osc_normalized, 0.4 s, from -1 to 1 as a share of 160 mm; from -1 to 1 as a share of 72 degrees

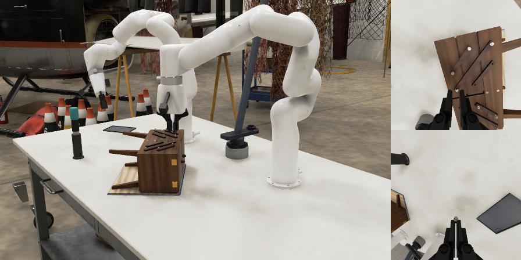R 319 -641 166, 1 42 -91, -41 -82 -39, 2. L 380 89 223, 0 0 -100, 63 -77 1, 12. Camera 1191 1366 635, -56 -78 -27, -81 58 -2

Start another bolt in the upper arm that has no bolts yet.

[0.126, 0.392, 0.203, 0.105, -0.194, 0.297, 1.00, -0.023, -0.123, 0.089, -0.001, -0.001, 0.589, 0.73]
